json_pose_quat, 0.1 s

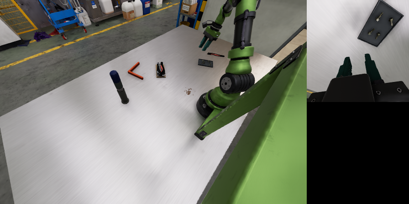R 311 -349 102, 13 21 -97, -91 41 -3, 33. Camera 29 451 532, 38 -38 -84, -70 -71 0
{"arm": {"position": [0.311, -0.349, 0.102], "rotation": [0.115, -0.541, 0.831, 0.054], "gripper": 0.033}}

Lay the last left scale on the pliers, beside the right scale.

{"arm": {"position": [0.296, -0.396, 0.097], "rotation": [0.135, -0.465, 0.874, 0.044]}}
